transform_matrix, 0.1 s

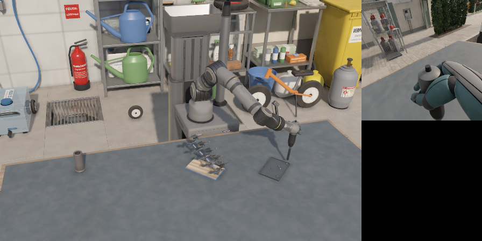R 504 302 937, -53 63 -57, 79 60 -7, 2, tips 13 28 103, 17 45 104, 3 41 103. Base. Camera 1742 -602 1843, -82 24 -52, 27 96 1
matrix: -0.299 0.795 -0.528 0.504 0.486 0.603 0.633 0.302 0.821 -0.067 -0.567 0.937; gripper: 0.002; thumb: 0.013 0.028 0.103; index: 0.017 0.045 0.104; middle: 0.003 0.041 0.103
base: 0.000 0.000 0.000

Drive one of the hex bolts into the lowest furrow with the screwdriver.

matrix: -0.301 0.795 -0.527 0.505 0.488 0.603 0.631 0.301 0.820 -0.067 -0.569 0.946; gripper: 0.000; thumb: 0.014 0.031 0.102; index: 0.018 0.043 0.104; middle: 0.004 0.040 0.101
